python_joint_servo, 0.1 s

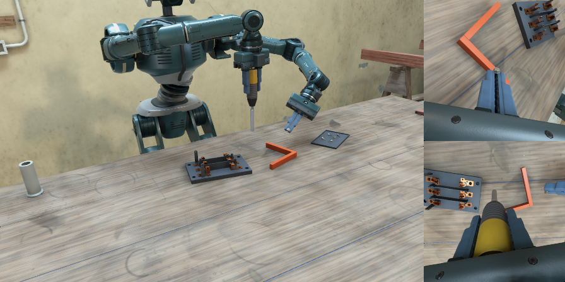R joints 100 -9 -87 62 -82 96 -118, 457 119 251, -1 0 -100, -18 98 0, 35. L joints 52 68 -68 92 -58 57 -36, 461 270 79, 13 -71 -70, -68 -57 46, 3. Torso joints 358. Base. Camera 1364 -434 529, -84 37 -40, 43 90 -6
right.servo_j([1.739, -0.163, -1.513, 1.084, -1.430, 1.673, -2.059])
right.gripper.move(0.035)
left.servo_j([0.907, 1.193, -1.191, 1.605, -1.020, 0.999, -0.637])
left.gripper.move(0.003)
torso.move(0.358)
base.move(0.000, 0.000, 0.000)

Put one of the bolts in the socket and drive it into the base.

right.servo_j([1.746, -0.163, -1.509, 1.082, -1.427, 1.679, -2.060])
right.gripper.move(0.020)
left.servo_j([0.830, 1.184, -1.171, 1.627, -0.831, 0.921, -1.007])
left.gripper.move(0.000)
torso.move(0.355)
